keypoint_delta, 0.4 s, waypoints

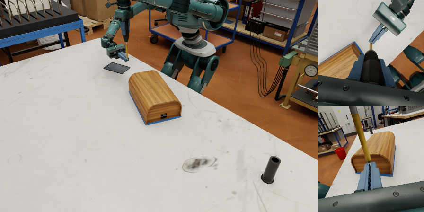R -179 682 1351, 65 16 -74, -75 0 -66, 2. L -170 516 1343, 0 100 -1, 41 0 91, 31. Base. Camera 1586, 1 60 80, 100 -1 0

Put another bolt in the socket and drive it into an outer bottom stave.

R501495500504499502497499496 L500499500488499472513500528 B500500500
